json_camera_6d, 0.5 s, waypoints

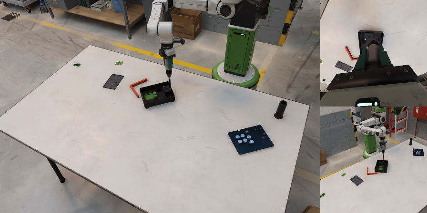R 47 -241 1439, 7 69 72, 47 61 -63, 33. Base. Camera 1897, -9 -68 -73
{"arm": {"position": [0.047, -0.241, 1.439], "rotation": [0.878, -0.386, 0.284, 0.474, 0.614, -0.631], "gripper": 0.033}, "base": [0.000, 0.000, 0.000]}

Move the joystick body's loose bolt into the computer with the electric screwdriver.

{"arm": {"position": [0.028, -0.275, 1.410], "rotation": [0.997, -0.050, -0.058, -0.004, 0.720, -0.694], "gripper": 0.000}, "base": [0.000, 0.000, 0.000]}
